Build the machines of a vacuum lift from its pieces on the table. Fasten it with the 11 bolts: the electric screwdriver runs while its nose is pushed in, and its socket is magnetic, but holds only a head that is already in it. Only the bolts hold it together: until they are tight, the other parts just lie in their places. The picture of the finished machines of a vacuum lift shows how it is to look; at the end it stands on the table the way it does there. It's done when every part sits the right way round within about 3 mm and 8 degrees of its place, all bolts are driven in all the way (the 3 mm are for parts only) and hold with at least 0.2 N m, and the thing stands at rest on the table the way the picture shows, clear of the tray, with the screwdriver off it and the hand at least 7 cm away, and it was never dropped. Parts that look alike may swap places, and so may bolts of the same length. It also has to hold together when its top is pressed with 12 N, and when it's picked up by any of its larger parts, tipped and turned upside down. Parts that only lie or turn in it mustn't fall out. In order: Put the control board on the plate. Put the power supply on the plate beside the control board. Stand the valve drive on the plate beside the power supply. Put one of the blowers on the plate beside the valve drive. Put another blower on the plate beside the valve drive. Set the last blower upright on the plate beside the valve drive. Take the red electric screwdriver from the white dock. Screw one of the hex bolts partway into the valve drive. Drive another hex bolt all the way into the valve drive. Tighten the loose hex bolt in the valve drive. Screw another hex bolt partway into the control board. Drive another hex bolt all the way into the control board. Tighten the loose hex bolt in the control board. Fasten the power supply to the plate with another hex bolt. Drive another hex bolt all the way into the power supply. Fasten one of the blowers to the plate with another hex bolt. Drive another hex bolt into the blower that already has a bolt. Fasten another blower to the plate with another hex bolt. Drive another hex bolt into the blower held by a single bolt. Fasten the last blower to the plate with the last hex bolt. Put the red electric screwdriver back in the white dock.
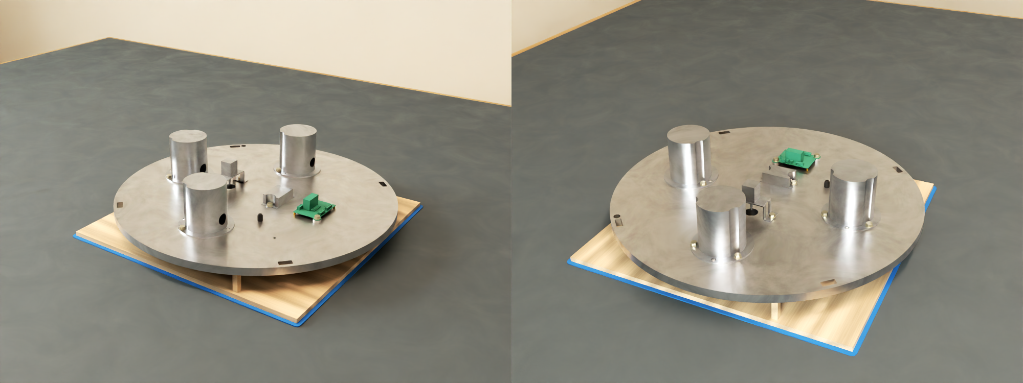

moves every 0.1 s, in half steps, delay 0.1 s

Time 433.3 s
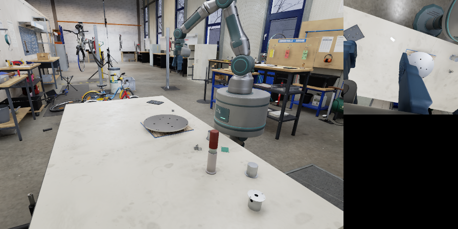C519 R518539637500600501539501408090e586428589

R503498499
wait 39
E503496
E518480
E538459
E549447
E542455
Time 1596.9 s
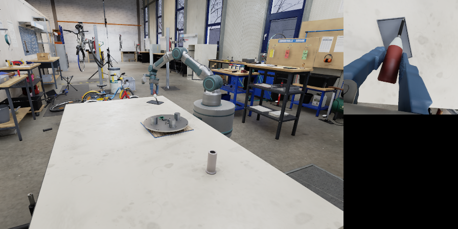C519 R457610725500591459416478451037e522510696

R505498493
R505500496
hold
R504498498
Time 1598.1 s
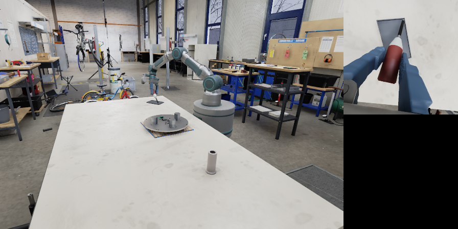C519 R456609725501591459416478450037e522510695

R493486520
R499492509
hold
hold
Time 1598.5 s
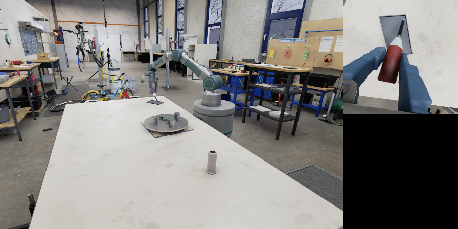C519 R455608729501591458416478450037e521513697

hold
hold
hold
hold
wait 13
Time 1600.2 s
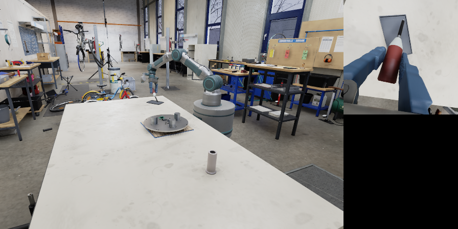C519 R455608729501591459416478450037e521513697

hold
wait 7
R502494497499498502500
R504492484499494504500
R509486464499486509500
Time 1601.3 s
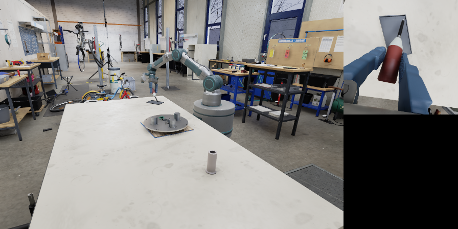C519 R455608728500591458417477449037e521513697

R516478436496476515500
R520472416495466519500
R522472403494460521500
R520474400492458521500
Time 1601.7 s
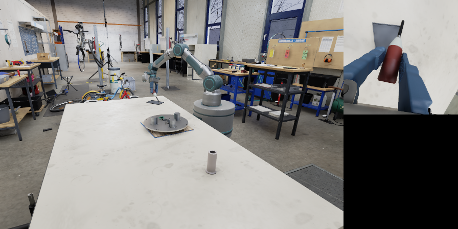C519 R458604714498590456432466434037e524503691

R522474400491458522500
R522472399491458523500
R519470398491458522500
R518470397492458523500
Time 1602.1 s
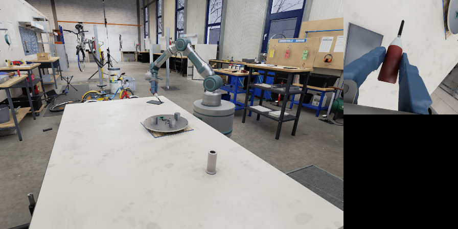C519 R462599692498587451462453420037e529492680

R517470396493458523500
R521470397493460524500
R524468399491458524500
R527464402492458523500
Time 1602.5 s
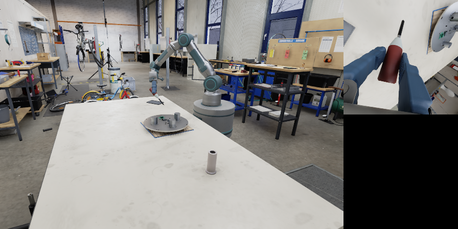C519 R466594670498584446497446416037e533484670

R525466400492458522500
R525468398492458523500
R525470401492458523500
R524472403492458523500
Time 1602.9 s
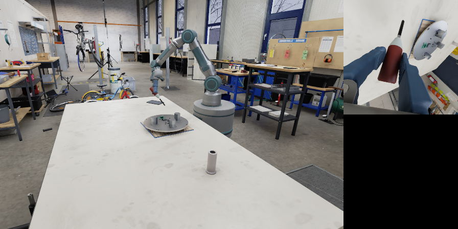C519 R471588649502581442532445423037e538478660

R522472402492458523500
R522472403492458525500
R522472401492458525500
R524472402491458522500
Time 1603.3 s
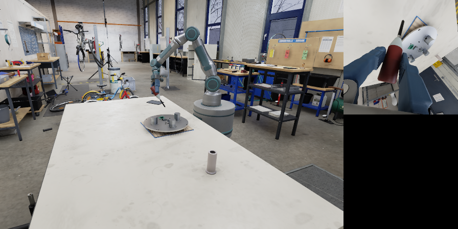C519 R475583628506579439563450441037e543474651

R526472402491458521500
R529472402493460523500
R528472400492460524500
R525472402491458525500
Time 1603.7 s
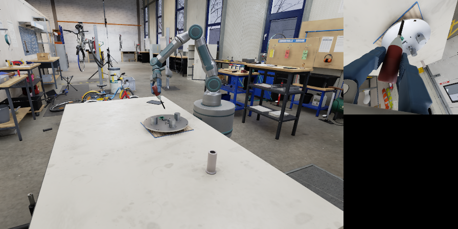C519 R480578607512578438585460466037e548471643

R522472401492458524500
R523470399492458524500
R519470398492458524500
R517470400492458523500
